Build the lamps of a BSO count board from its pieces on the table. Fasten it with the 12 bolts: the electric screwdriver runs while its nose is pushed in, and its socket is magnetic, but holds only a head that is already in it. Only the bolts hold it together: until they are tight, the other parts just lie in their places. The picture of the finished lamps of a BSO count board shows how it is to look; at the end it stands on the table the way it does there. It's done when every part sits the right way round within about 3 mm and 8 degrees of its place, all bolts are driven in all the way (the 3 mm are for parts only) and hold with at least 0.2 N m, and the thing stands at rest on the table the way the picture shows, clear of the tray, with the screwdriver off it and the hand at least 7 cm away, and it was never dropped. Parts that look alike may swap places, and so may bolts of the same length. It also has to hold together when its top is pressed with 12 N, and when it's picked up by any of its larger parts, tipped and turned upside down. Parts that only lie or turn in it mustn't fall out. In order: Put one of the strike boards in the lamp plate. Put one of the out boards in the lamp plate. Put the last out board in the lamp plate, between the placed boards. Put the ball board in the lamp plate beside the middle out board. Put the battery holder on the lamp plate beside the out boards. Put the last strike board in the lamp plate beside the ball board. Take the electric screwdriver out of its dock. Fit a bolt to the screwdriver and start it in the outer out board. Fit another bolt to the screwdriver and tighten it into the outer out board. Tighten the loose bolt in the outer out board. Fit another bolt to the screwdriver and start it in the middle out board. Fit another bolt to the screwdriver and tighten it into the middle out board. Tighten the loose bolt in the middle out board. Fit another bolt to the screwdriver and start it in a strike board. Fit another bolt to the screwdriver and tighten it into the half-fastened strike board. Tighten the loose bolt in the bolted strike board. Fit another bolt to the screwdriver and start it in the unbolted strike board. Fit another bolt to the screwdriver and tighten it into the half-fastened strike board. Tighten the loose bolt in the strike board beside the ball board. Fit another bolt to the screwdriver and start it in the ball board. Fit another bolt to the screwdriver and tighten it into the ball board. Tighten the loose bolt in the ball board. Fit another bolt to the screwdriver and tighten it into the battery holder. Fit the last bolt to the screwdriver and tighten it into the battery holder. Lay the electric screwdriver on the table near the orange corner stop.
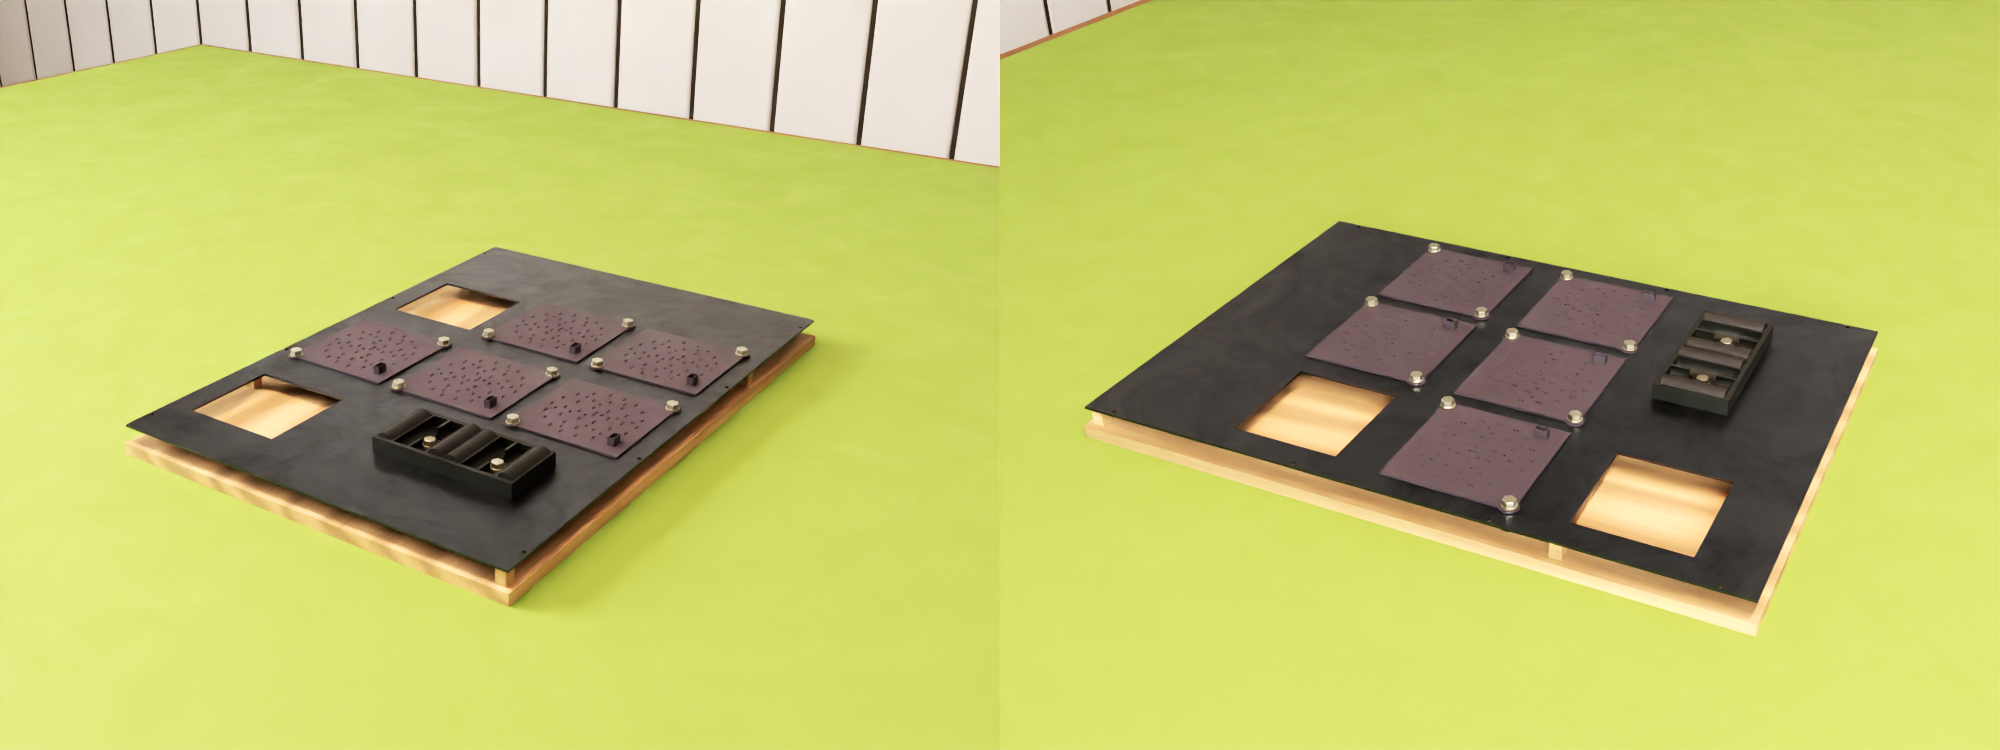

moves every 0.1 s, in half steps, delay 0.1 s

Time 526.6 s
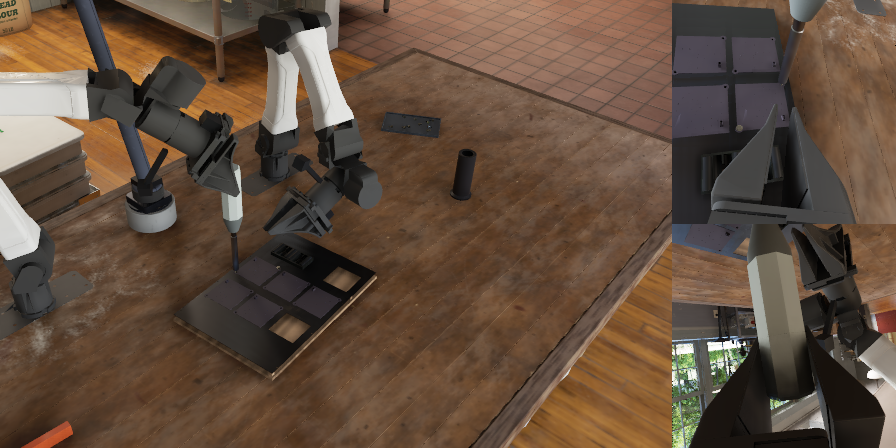C537 R462669498573564523473497596034 L476700508430551451437487577012

hold
hold
hold
hold
hold
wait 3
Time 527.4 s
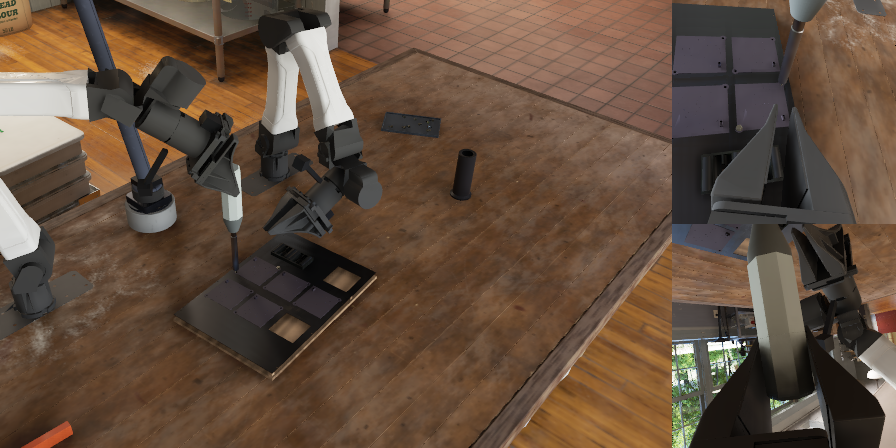C537 R462669498573564523473497596034 L476700508430551451437487577012

hold
hold
hold
hold
hold
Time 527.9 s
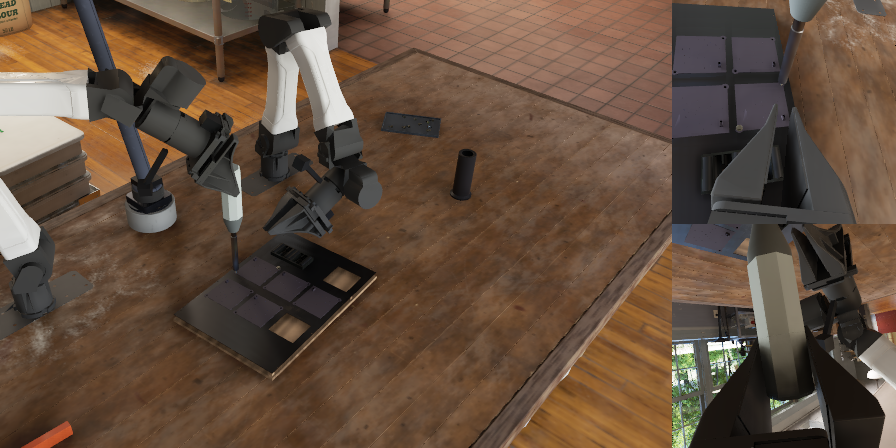C537 R462669498573564523473497596034 L476700508430551451437487577012

hold
hold
hold
hold
hold
